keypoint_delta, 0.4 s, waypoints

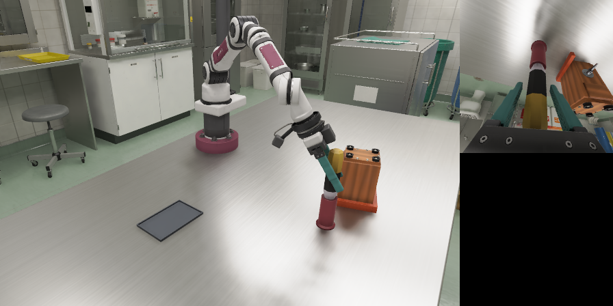R 259 393 681, 51 84 -15, 28 0 96, 58. Camera 530, 0 43 90, 100 0 0

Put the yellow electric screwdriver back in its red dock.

R500494500500500500500500500
